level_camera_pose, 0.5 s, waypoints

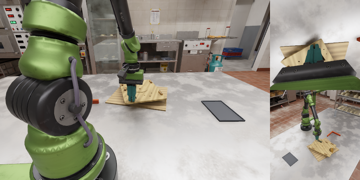R -17 264 482, 0 100 0, -99 0 15, 5. Camera 314, -1 43 90, 100 1 0
R496566371500600500401500515005

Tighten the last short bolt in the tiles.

R495566371500600500410500545006
